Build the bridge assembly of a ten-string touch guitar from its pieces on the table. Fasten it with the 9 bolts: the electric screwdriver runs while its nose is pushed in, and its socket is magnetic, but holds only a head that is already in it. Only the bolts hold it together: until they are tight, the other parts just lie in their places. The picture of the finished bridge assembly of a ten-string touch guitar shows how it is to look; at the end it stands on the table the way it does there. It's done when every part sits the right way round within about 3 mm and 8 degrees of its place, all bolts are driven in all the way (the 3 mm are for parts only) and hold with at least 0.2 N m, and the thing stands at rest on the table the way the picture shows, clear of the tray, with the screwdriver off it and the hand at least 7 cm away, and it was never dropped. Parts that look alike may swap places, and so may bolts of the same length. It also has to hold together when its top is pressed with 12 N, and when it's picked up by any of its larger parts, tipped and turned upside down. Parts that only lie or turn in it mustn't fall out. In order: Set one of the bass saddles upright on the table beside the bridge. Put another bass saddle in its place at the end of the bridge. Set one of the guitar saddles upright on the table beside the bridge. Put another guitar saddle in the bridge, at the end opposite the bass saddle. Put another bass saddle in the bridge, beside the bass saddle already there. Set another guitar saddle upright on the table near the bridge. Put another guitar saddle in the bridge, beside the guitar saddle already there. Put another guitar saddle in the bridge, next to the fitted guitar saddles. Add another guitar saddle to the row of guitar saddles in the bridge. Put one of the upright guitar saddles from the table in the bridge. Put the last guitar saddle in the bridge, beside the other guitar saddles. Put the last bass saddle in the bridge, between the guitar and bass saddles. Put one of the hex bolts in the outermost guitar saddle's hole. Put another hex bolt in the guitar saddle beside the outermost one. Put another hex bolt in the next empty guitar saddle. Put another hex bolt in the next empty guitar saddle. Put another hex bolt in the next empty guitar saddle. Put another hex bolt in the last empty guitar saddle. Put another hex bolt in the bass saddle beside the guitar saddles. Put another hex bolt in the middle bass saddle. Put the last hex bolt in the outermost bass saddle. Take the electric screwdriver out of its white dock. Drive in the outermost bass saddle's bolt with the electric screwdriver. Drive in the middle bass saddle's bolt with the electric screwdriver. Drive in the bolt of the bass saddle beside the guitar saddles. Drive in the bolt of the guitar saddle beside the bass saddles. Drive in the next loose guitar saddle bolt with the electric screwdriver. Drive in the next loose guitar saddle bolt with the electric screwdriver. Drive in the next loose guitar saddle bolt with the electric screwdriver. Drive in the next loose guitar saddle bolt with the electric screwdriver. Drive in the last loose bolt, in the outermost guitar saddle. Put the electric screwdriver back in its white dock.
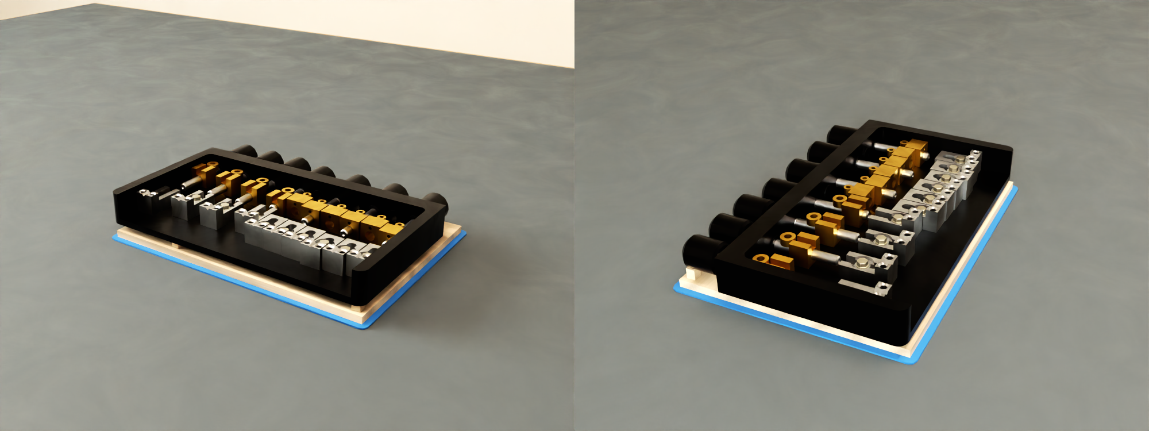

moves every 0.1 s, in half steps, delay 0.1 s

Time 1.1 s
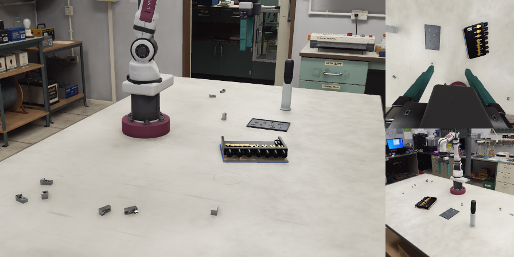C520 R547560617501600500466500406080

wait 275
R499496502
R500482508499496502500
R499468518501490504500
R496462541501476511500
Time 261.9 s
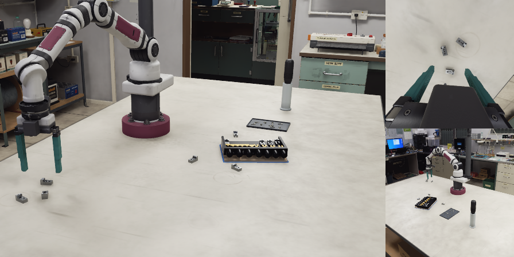C520 R406623506501600500400501509078

hold
hold
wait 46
R499494498499504502500
R494484492497512503491
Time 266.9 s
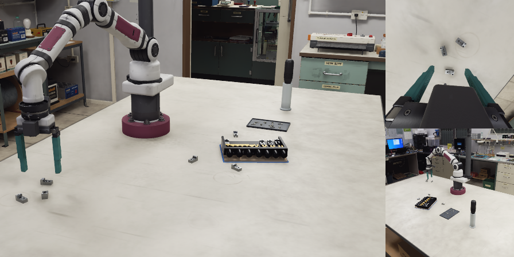C520 R406623506500600500400500509078

R484482476492526506500
R473486458486540506476
R468498448481546507500
R464510447481548507493
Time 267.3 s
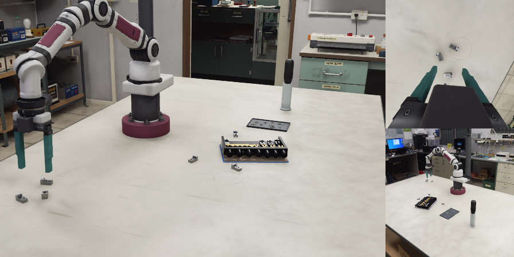C520 R403620501496600494404498527057

R470522455484540506500
R478534470486530504500
R488536484489520503500
R495532494
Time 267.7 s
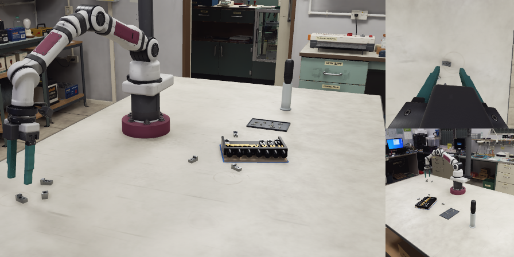C520 R397624492490598485416499554050

R500520500498502501500
hold
R500502500
hold
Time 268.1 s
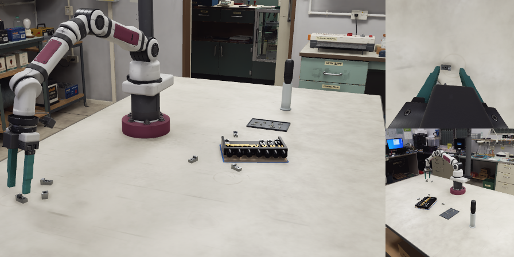C520 R396628491488598483418500558050

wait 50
R500502500
R500506500
R500510500
R500512500
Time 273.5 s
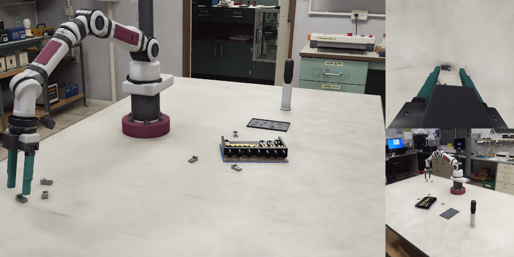C520 R396629491488598483418500557050

R500512500
R501508498
R501506498
R500504500
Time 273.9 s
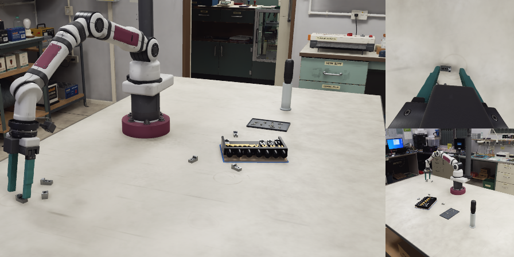C520 R396632491488598483418500558050

hold
hold
R500500500500500500460
R500500500500500500460
R500500500500500500460
